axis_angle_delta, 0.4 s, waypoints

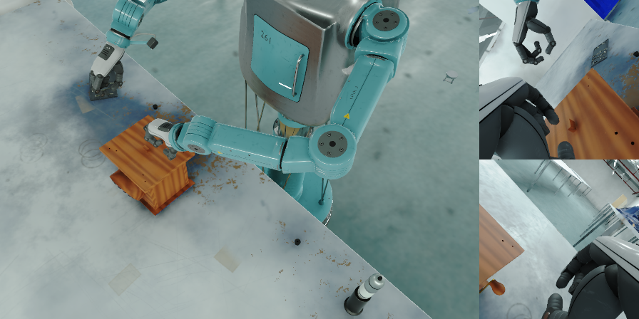R 515 -269 240, 18 4 -98, 97 18 18, 3, tips 18 34 107, 18 60 108, 6 44 74. L 515 -43 202, 19 -24 -95, -14 95 -27, 16, tips 17 -25 107, 17 -68 108, 6 -43 74. Base. Camera 802 579 1042, -40 -44 -80, -74 67 1

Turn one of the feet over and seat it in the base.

right position: 0.0 0.0 0.0; rotation: -0.92 0.12 -0.37 0.1; gripper: 0.3; thumb: 0.0 0.0 0.0; index: 0.0 0.0 0.0; middle: 0.0 0.0 0.0
left position: -3.0 10.2 -2.8; rotation: -0.09 -0.70 0.71 27.4; gripper: 1.6; thumb: 0.0 0.0 0.0; index: 0.0 0.0 0.0; middle: 0.0 0.0 0.0
